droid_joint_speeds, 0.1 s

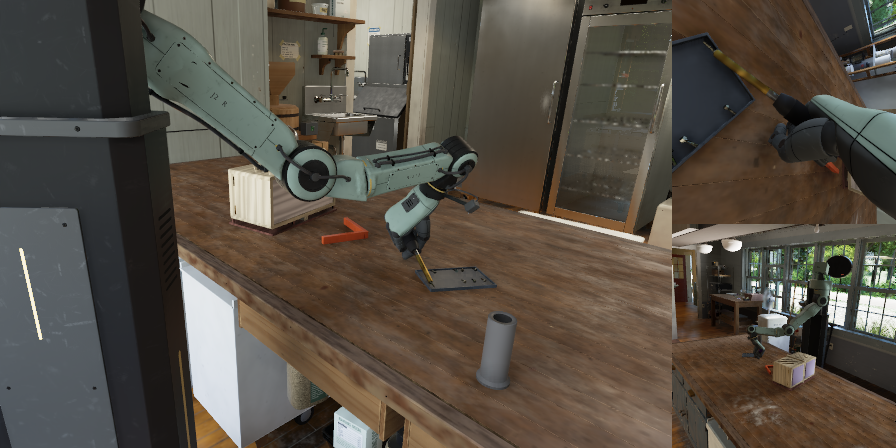R joints 68 42 56 27 -114 -172, 388 -528 17, 46 -18 -87, -16 95 -28, 0, tips 44 76 123, 27 49 78, 7 48 77, -13 45 71. Torso joints 569. Base. Camera -622 -312 425, 95 -3 -32, -3 -100 2

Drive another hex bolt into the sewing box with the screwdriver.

[0.00, 0.00, 0.00, 0.00, 0.00, 0.00, 1.00, 0.000, 0.000, 0.000, 0.000, 0.000, 0.000, 0.000, 0.000, 0.000, 0.000, 0.000, 0.000, 0.000, 0.000, 0.000, 0.00]
